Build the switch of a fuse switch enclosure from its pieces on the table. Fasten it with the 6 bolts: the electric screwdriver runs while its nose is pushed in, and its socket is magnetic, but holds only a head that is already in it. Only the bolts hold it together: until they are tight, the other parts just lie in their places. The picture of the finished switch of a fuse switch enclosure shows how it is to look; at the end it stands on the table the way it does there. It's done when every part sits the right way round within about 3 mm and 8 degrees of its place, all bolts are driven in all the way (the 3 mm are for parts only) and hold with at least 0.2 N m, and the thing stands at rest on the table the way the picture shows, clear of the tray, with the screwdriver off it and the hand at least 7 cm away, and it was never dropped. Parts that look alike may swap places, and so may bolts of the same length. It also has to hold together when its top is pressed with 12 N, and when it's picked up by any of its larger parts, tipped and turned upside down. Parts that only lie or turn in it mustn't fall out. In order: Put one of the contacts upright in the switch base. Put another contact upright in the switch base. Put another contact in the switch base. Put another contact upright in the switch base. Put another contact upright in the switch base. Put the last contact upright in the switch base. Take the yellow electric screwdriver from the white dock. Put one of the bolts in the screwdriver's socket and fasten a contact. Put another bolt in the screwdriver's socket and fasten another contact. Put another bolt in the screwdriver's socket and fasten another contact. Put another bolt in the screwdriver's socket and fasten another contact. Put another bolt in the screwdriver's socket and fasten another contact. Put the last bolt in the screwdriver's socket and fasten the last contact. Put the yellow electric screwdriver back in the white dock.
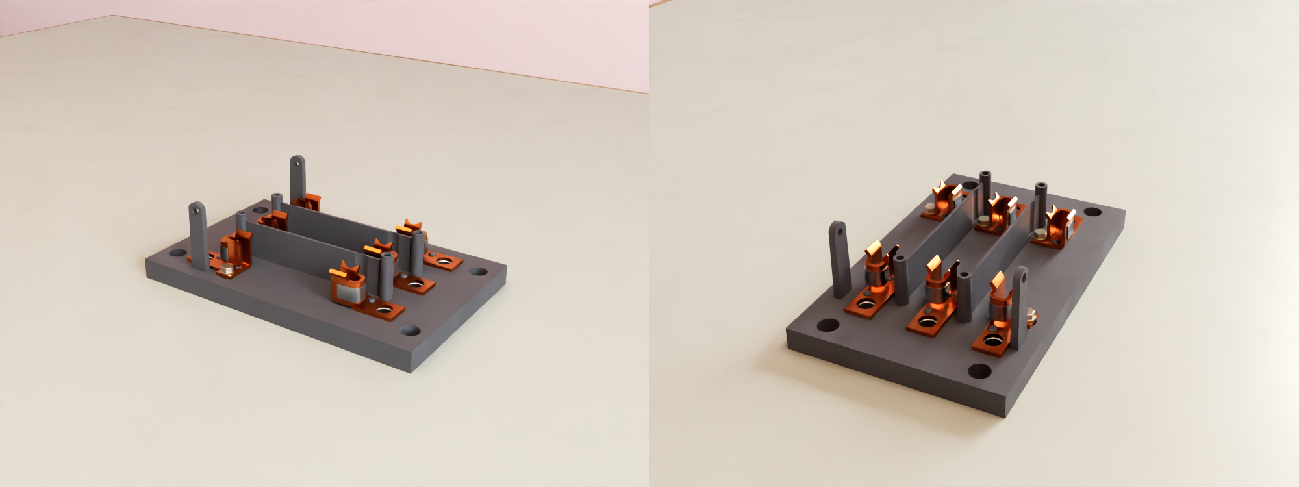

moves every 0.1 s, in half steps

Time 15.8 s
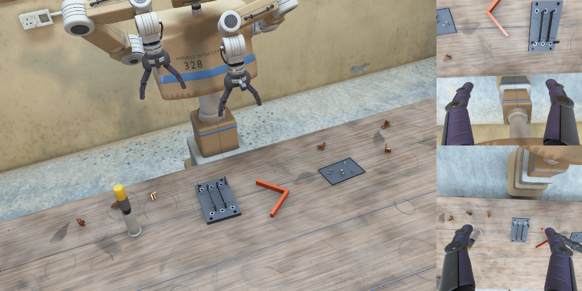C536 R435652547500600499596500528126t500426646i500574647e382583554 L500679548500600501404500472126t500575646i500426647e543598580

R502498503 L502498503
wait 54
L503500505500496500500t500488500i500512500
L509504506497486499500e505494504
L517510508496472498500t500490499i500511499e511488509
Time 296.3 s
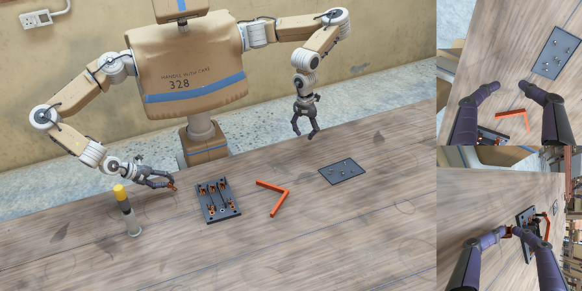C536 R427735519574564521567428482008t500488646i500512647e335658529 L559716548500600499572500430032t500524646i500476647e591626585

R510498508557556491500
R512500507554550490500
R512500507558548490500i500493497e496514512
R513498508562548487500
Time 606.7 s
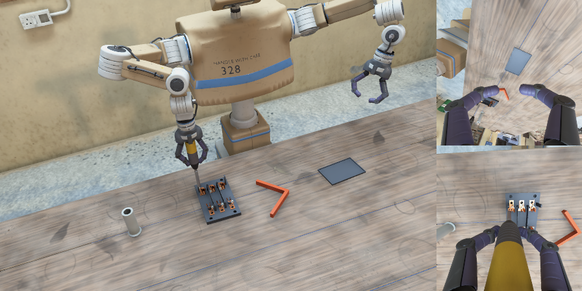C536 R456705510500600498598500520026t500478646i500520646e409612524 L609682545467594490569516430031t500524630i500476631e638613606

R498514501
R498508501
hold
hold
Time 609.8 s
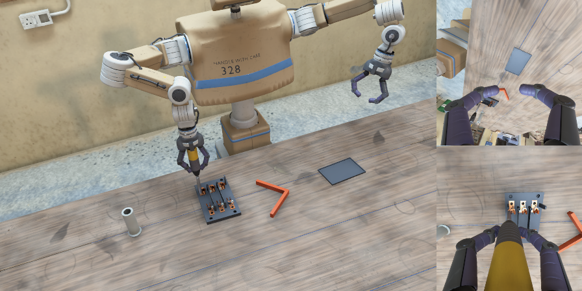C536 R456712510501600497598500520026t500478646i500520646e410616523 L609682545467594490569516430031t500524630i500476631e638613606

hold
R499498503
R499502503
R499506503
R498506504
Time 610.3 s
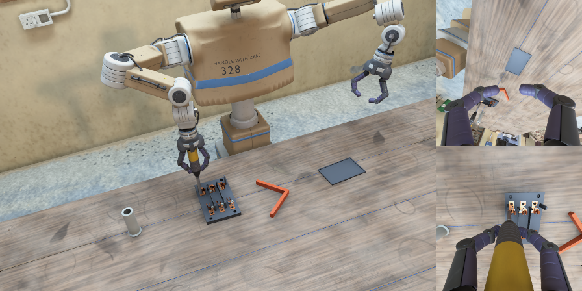C536 R456713510501600496598500520026t500478646i500520646e410617522 L609682545467594490569516430031t500524630i500476631e638613606

R499506503
R499508503
hold
R498504501
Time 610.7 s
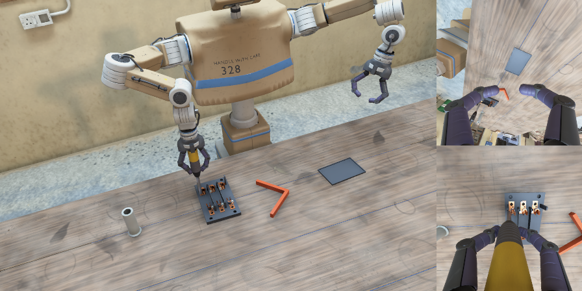C536 R456714510500600496598500520026t500478646i500520646e410617522 L610682545467594490569516430031t500524630i500476631e638613606

R498504501
hold
R498504501
R498506501
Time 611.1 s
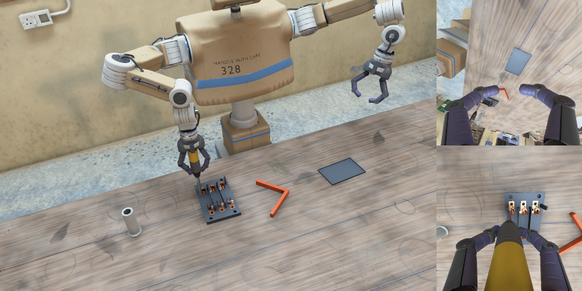C536 R456714510500600496598500520026t500478646i500520646e410618522 L610682545467594490569516430031t500524630i500476631e638613606

hold
R497504502
hold
R497504502
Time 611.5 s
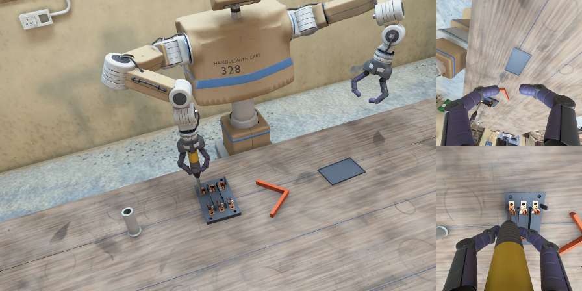C536 R456715510500600497598500520026t500478646i500520646e410618522 L610682545467594490569516430031t500524630i500476631e638613606

hold
R499506503
hold
hold
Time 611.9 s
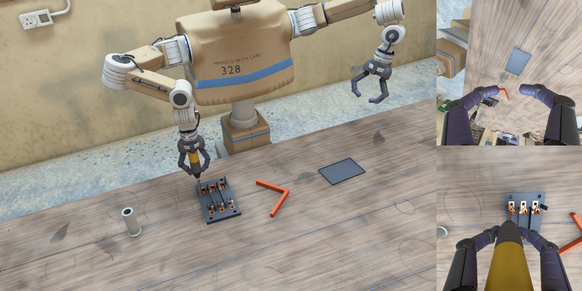C536 R456715510500600496598500520026t500478646i500520645e410618522 L610682545467594490569516430031t500524630i500476631e638613606

R497506502
hold
hold
hold
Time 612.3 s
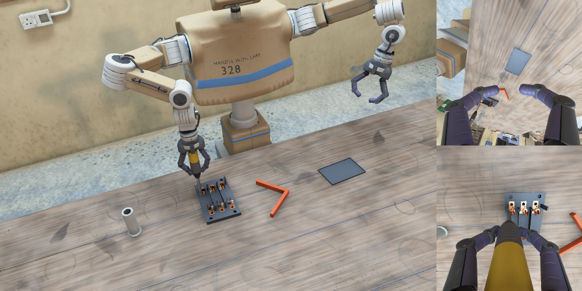C536 R456715510500600496598500520026t500478646i500520645e410618522 L610682545467594490569516430031t500524630i500476631e638613606

R498506501
hold
R497506502
Re498518497
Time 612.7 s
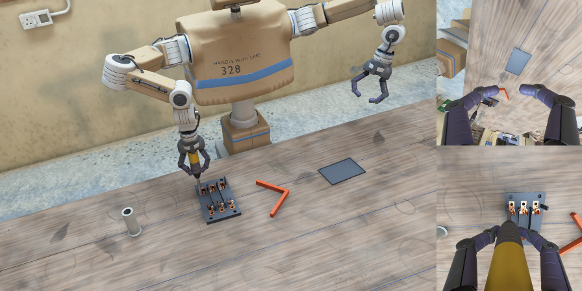C536 R456715510500600497598500520026t500478646i500520645e410618522 L610682545467594490569516430031t500524630i500476631e638613606

hold
R497506502
hold
R498508504
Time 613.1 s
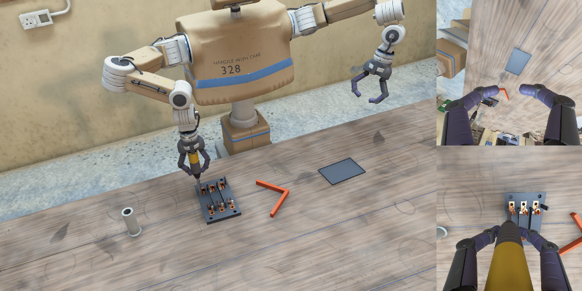C536 R456715510501600497598500520026t500478646i500520645e410620521 L610683545467594490569516430031t500524630i500476631e638612606

hold
hold
hold
hold
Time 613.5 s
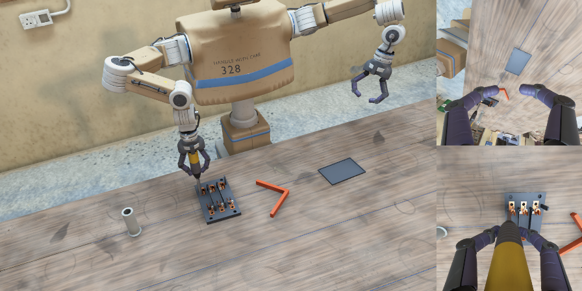C536 R456716510500600496598500520026t500478646i500520645e410620521 L610682545467594490569516430031t500524630i500476631e638612606

R498510504
R497512502
R497514502
R497516502t500523490i500469486
R497518502
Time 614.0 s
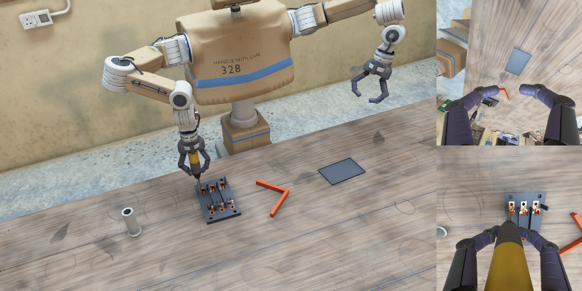C536 R456716510501600496598500520026t500478646i500520645e410620521 L610682545467594490569516430031t500524630i500476631e638612606

R497520502
hold
hold
hold
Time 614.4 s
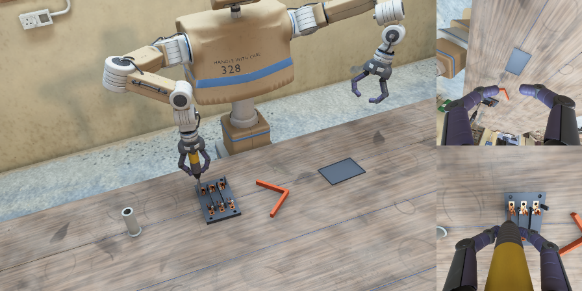C536 R456716510500600496598500520026t500478645i500520645e410620521 L610683545467594490569516430031t500524630i500476631e638612606

hold
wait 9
R497446502500484500500
R495330503500460500500e478404546
R496310505499458498500
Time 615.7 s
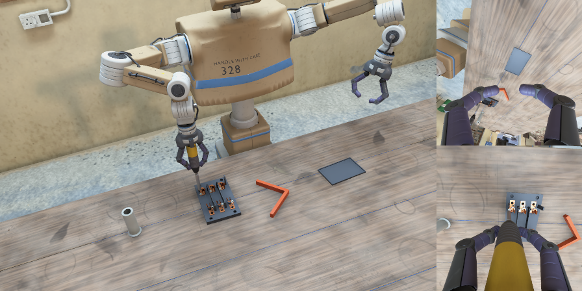C536 R456701509501600497595500532026t500478646i500521646e408612525 L609683544467594490569517430031t500524630i500476631e638613606

R496390512500478500500 L498496508498500501500
R499466506
R500494500 L499500498
hold
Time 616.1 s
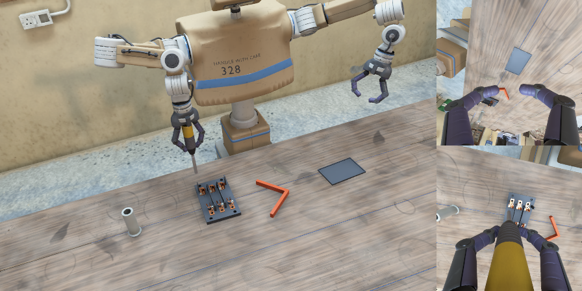C536 R456688510501600497591500541026t500478646i500521646e406605529 L610682545467594489569517430031t500524630i500476631e638613606

hold
hold
hold
hold
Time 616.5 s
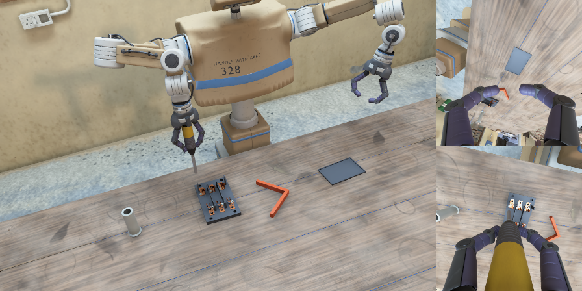C536 R456688510501600497591500541026t500478646i500521646e406605529 L609682545467594489569517430031t500524630i500476631e639613607

hold
hold
hold
hold
hold
hold
hold
Ri500468485
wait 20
B500498500
B500491500
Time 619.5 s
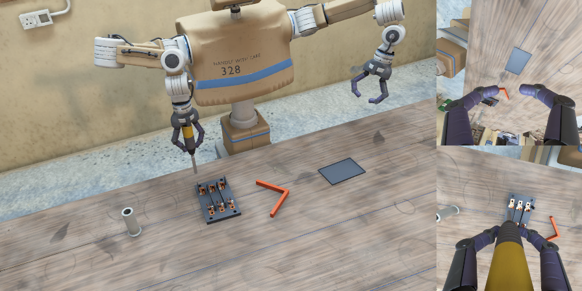C536 R456688510501600497591500541026t500478646i500521646e406605529 L609683545467594490569517430031t500524630i500476631e638613606

L497496502 B500479500
R493498500 B500465500
B500453500
B500443500
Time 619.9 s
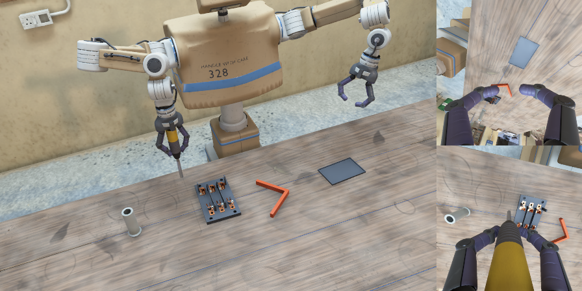C536 R440688505501600497591500541026t500478646i500521646e392605526 L593682540467594490569516430031t500524630i500476631e625613602

B500439500
B500435500
B500436500
B500440500
